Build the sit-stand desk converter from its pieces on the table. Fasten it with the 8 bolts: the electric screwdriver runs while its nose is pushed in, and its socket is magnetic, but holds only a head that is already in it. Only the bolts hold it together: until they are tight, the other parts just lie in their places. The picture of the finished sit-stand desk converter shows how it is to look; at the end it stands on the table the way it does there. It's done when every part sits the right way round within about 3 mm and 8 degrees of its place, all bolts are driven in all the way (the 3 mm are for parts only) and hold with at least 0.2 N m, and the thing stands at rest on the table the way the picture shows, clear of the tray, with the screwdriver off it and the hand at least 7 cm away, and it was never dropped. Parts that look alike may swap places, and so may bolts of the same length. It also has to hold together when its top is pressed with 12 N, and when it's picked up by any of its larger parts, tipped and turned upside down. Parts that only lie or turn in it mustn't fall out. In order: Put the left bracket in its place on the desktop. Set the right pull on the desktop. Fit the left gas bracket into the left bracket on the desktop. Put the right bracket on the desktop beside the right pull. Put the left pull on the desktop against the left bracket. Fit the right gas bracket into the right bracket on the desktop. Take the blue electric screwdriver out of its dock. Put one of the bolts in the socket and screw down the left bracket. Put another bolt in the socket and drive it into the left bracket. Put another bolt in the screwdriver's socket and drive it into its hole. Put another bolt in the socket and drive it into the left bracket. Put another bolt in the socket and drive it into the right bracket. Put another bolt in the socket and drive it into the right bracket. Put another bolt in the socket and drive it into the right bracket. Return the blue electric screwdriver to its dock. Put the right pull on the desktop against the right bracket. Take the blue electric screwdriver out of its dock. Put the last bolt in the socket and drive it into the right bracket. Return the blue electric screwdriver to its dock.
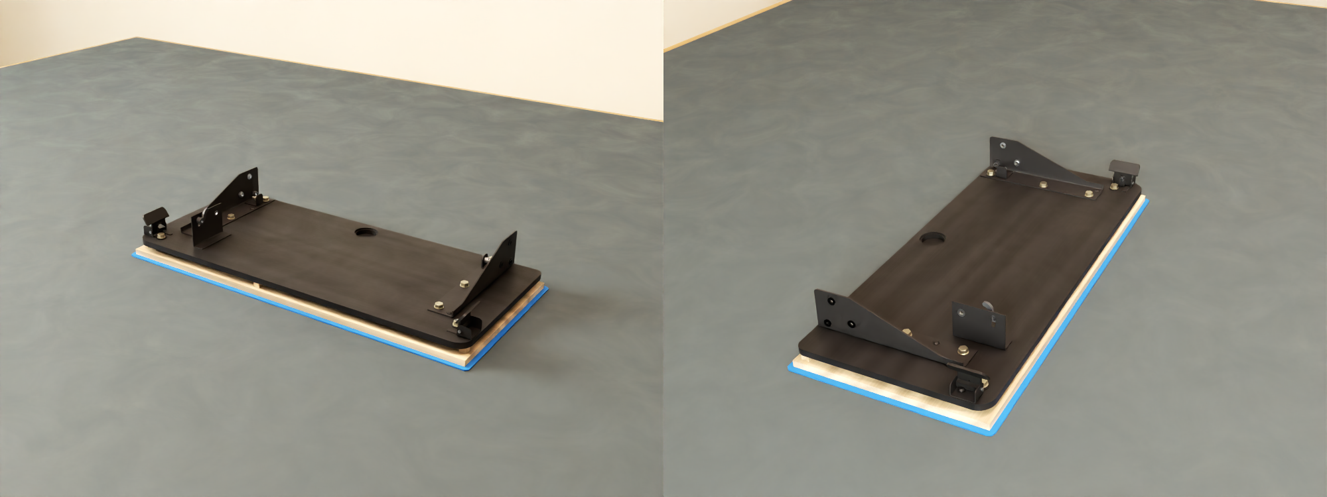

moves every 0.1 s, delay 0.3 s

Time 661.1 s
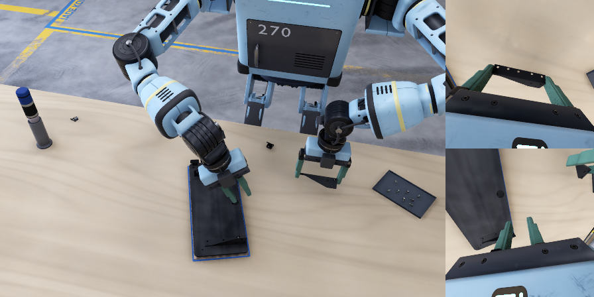C546 R514709421553585493583450525030e438655490 L566722442488599495597511479105e641632439

R507488525494496478500 L480495499486523513500e507504502
R509492520495497482500 L481498498485523512500
R513498513496498488500 L481499498484522511500
R516502506498499493500 L481500498482521511500
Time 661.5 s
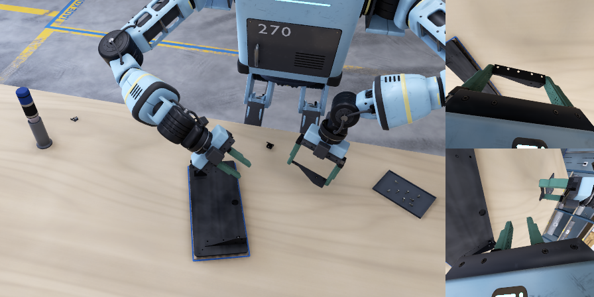C546 R516702435582557490556426538030e429665507 L557716442465593487579522443105e645632441

R517505502499499496500 L481500498481520511500
R514507499 L481498498480519511500
R510505499 L482496498478518510500
R506503500 L482495498477517510500
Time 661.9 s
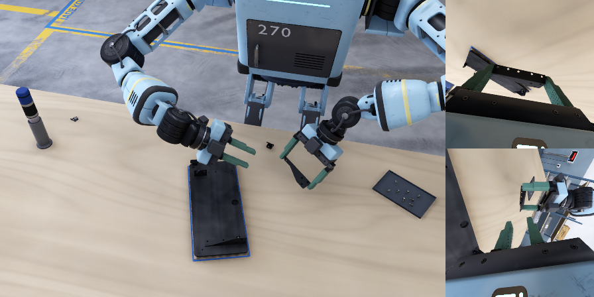C546 R521701440589544490543421542030e430669510 L550716441447583481555516418105e647636442

R503501500 L482493499477516509500e503521507
R501501500 L482492499477514509500
L485492499479512508500
L489494499482509506500
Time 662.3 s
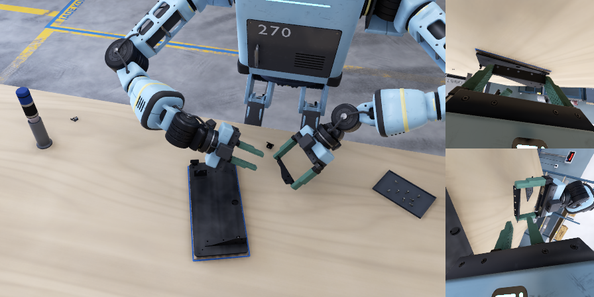C546 R526703439590542490542420543030e433672508 L542715440429565474529493405105e649646444

L492495499487506504500
L494497499492504503500
L497498500495502502500
hold
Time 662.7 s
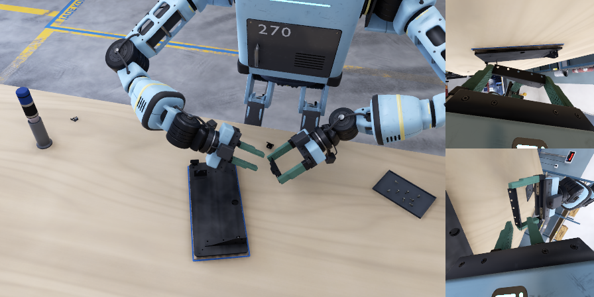C546 R526703439590542490542420543030e433672508 L535712440417548470513465407105e650654447

hold
hold
hold
hold
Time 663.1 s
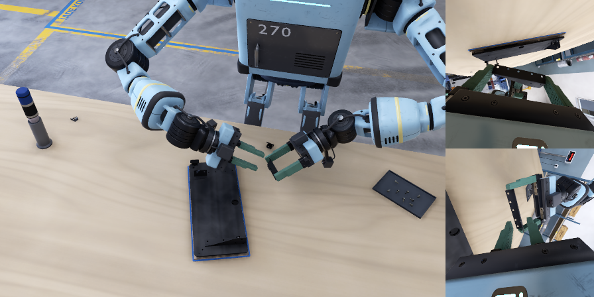C546 R526703439590542490542420543030e433672508 L533711440415543470511458410105e651657449

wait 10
R500500500500500500495
R502500500
R503501500500500500495
R506503500
R509505500500500500495
R512506500
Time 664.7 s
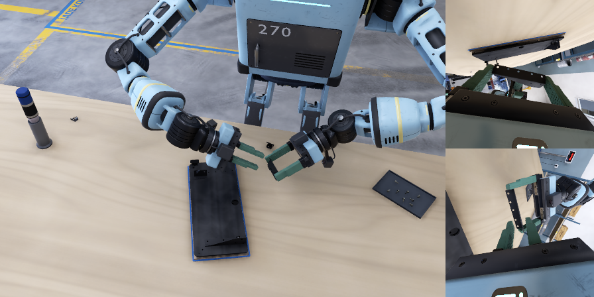C546 R526703439590542490542420543021e433672508 L533711440415543470511458410105e651657449

R513507499500501501500
R512506499
R510504499500500500500
R506503500
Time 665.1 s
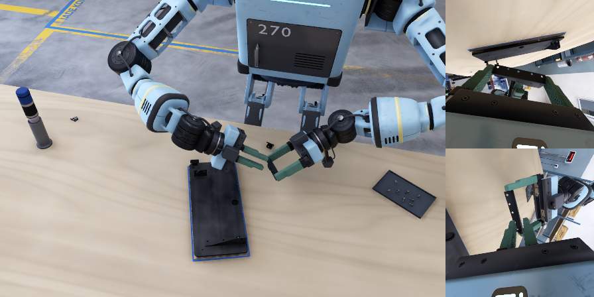C546 R530705439590542491542420543016e435673507 L533711440415543470511458410105e651657449

R503502500
R502501500
hold
hold
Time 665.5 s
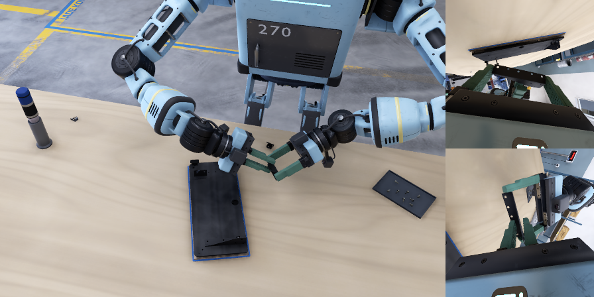C546 R534707439590543490543420543016e438675505 L533711440415543470511458410105e651657449

R500500500500500500495
hold
R500500500500500500496
R500500500500500500497
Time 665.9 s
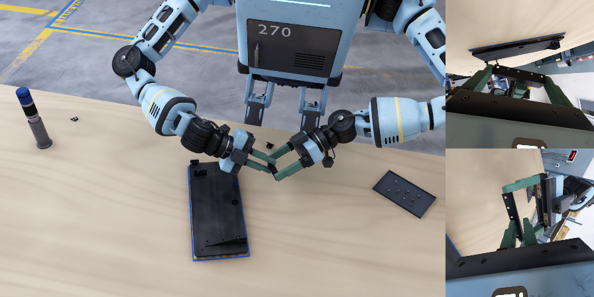C546 R535708439590543490543420543014e438675505 L533711440415543470511458410105e651657449

R500500500500500500497
hold
R499500500500500500497
hold
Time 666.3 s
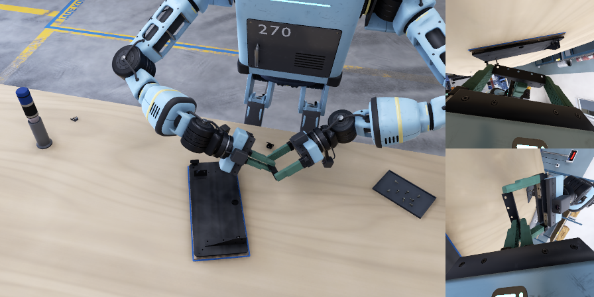C546 R535707439590543490543420543002e438675505 L533711440415543470511458410105e651657449

hold
hold
hold
hold
L500500500500500500514
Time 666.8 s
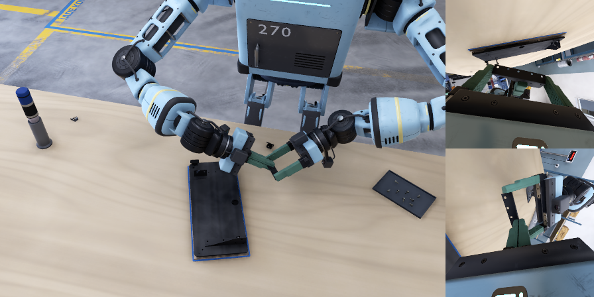C546 R535707439590542490542420543000e438675505 L533711440415543470511458410105e651657449

hold
hold
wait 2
L501499500e499496498
L503498500
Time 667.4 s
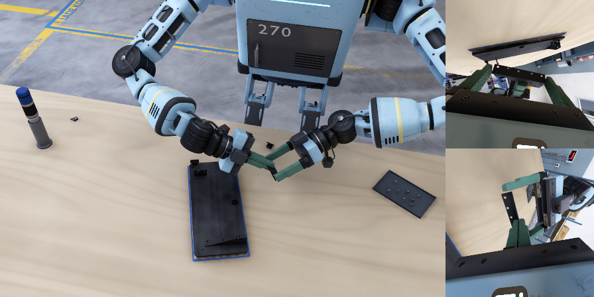C546 R534708439590543490543420543000e438675505 L533711440415543470511458410110e651658449

L505496501
L508494503
L513490505
L517486507
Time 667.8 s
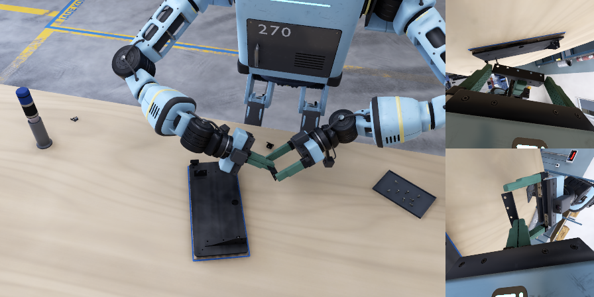C546 R534708439590543490543420543000e438675505 L534710440415543470511458410110e651656448

L519483508
L520481507
L518482506
L515484505
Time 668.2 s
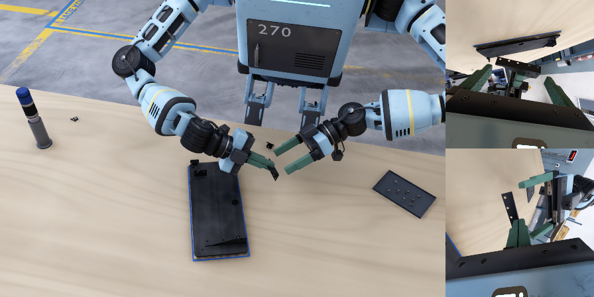C546 R534707439590543490543420543000e438675505 L540705442415543470511458410110e657653450

L510488504
L506493502
L503497500
hold
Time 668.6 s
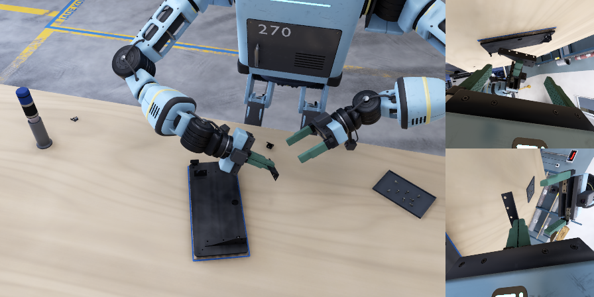C546 R535707439590543490543420543000e438675505 L548698445415543470511458410110e665646454

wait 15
R500499500
R500497500
R500494500
R500490500
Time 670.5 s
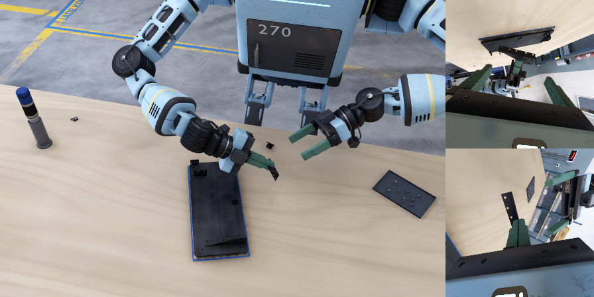C546 R535707439590543490543420543000e438675505 L549696445415543470511458410110e667645455

R498488501499499502500
R495490503496497505500
R492493505493495508500
R488499508491492513500
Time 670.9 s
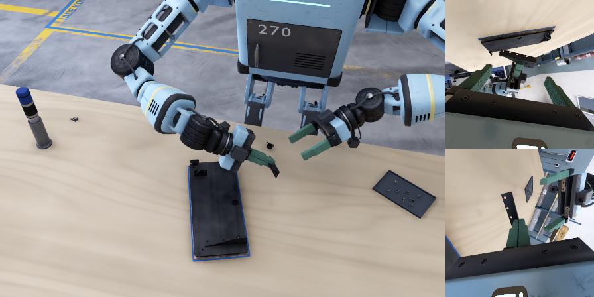C546 R535704439590543490543421543000e437673505 L549696445415543470511458410110e667645455

R484505511488489517500
R480511513486486519500
R478513514486484521500
R477514514486482522500
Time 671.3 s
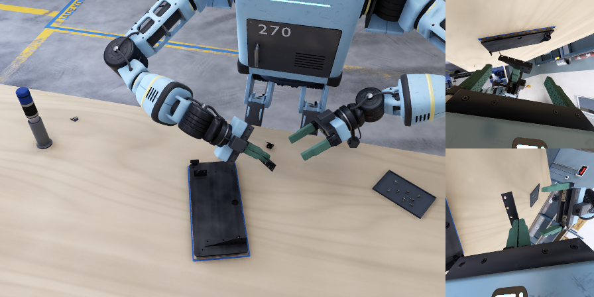C546 R530702442582556493550434556000e433668504 L549696445415543470511458410110e667645455

R477514514487481523500
R477513515489480522500
R477512515491478522500
R477511516493477522500
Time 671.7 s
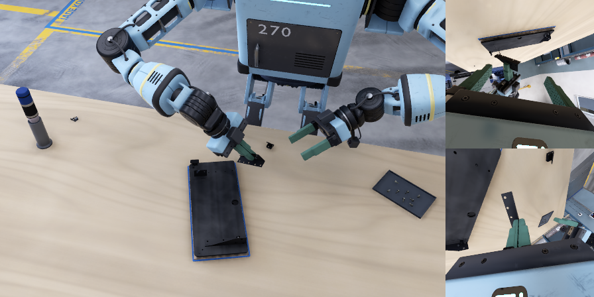C546 R520709448562579497549465580000e430660503 L549696445415543470511458410110e667645455

R477510516495477521500e502486489
R477511515497477520500
R479512513498479518500
R482511511499482515500
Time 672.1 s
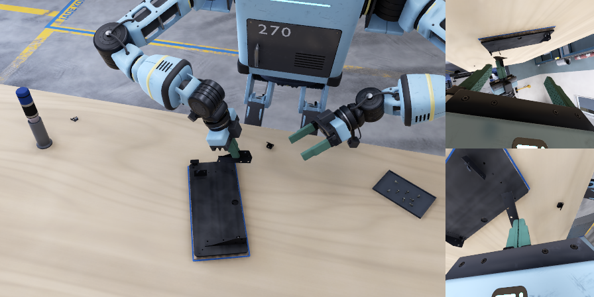C546 R510714455533594501526490596000e429655500 L549696445415543470511458410110e667645455

R486509508500486512500
R490506505500490509500
R495504503500494505500
R498502502
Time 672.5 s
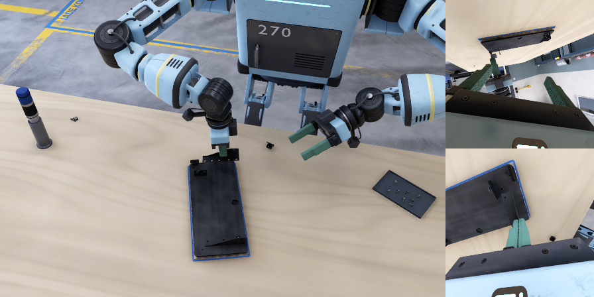C546 R501719461507600504498496600000e430651496 L549696445415543470511458410110e667645455

hold
hold
hold
hold
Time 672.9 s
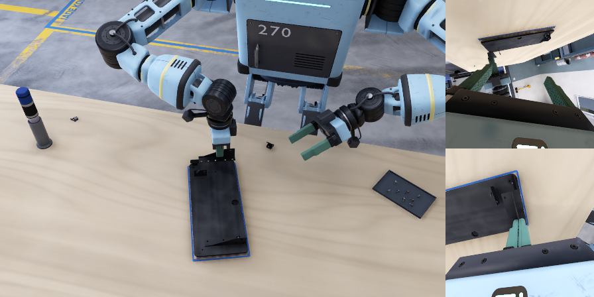C546 R499720462500600505490496599000e432651495 L549696445415543470511458410110e667645455

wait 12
R500501499
R501504498
R502507497
R502509496
R502510496
R502511497
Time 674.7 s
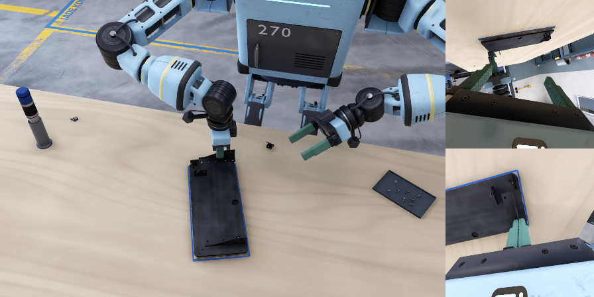C546 R499722461500600505491495599000e432651495 L549696445415543470511458410110e667645455

R502509498
R501507499
R500505499
R500503500
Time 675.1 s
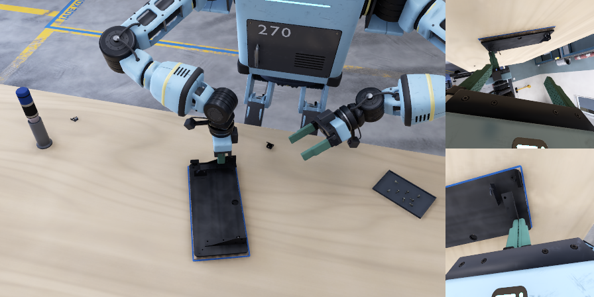C546 R500726460500600505491495599000e434653494 L549696445415543470511458410110e667645455

hold
hold
hold
hold
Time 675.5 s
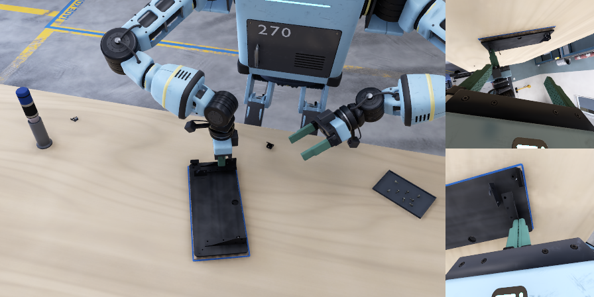C546 R500728460500600505491495599000e434655494 L549696445415543470511458410110e667645455

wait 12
R499501500
R499502500
R499503500500499500500
R499503500
R499502500
R499501500
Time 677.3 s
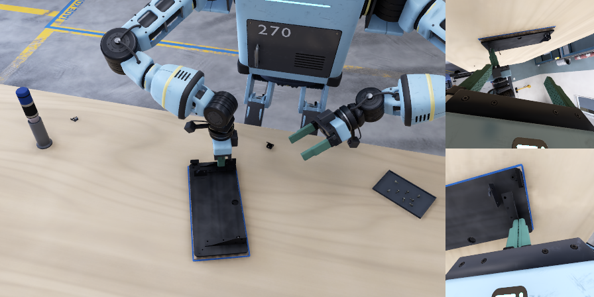C546 R500729460500600505490496599000e434655494 L549696445415543470511458410110e667645455

R499501500
R499502500
hold
R500500500
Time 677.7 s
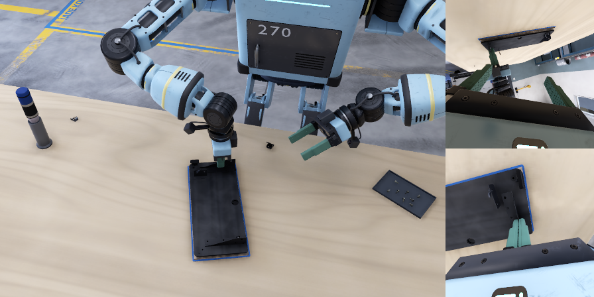C546 R499729460500600505490496599000e434655494 L549696445415543470511458410110e667645455

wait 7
R500501499
hold
R500502499
R501502499
R501502500
R501502501
R500501502
R499501502
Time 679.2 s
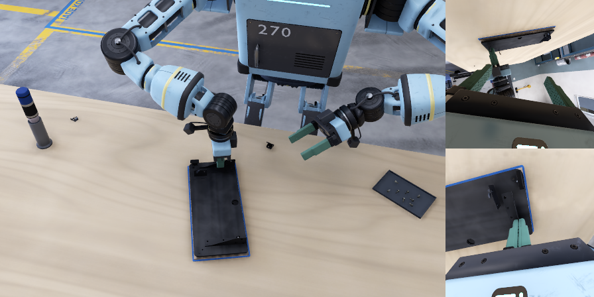C546 R499729460500600505490495599000e434655494 L549696445415543470511458410110e667645455

R498502501
R498502500501500500500
R498502499
R498502497
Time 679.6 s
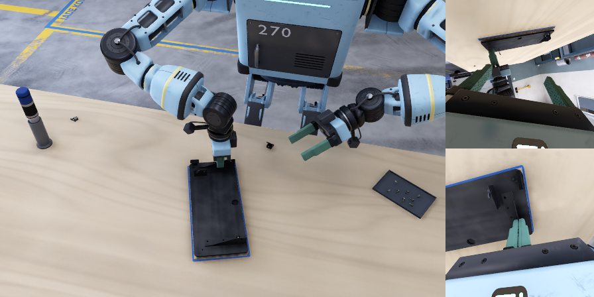C546 R499729460500600504490496599000e434655494 L549696445415543470511458410110e667645455

R501501497
R502501497
R503501498
R504501499
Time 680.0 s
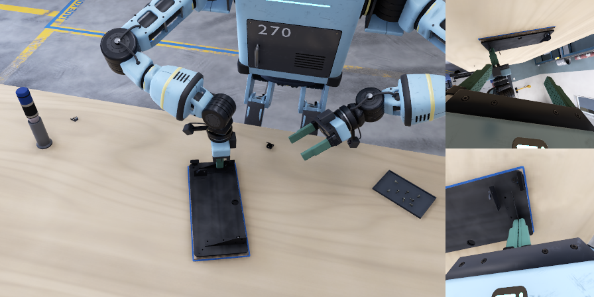C546 R499730459500600505490495599000e434655494 L549696445415543470511458410110e667645455

R500500499500500500500
hold
hold
hold
hold
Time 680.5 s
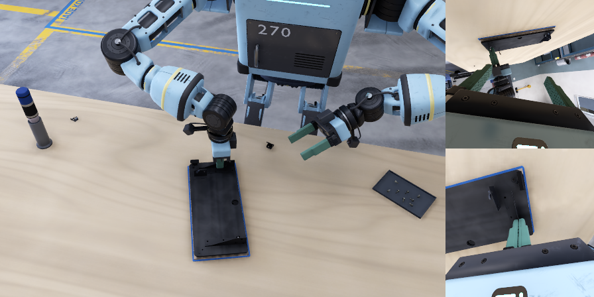C546 R499730459500600506490494599000e434655494 L549696445415543470511458410110e667645455

hold
hold
hold
R500501500
hold
hold
R500502500
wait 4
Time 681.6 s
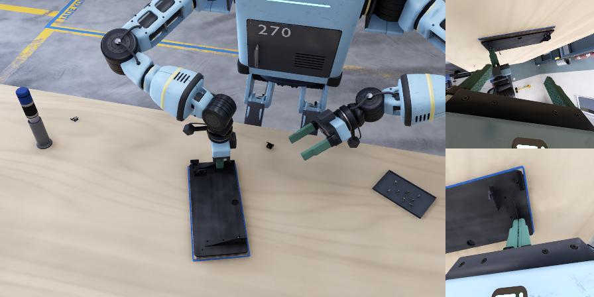C546 R499730459500600505490495599000e434655494 L549696445415543470511458410110e667645455

hold
Re501509504
hold
hold
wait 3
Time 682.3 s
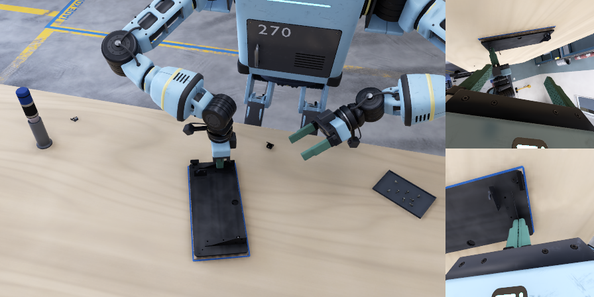C546 R499730459500600505490495599000e434657495 L549696445415543470511458410110e667645455

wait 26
R500502500500500500514
R500502500500500500509
hold
hold
R501499500
R501497500
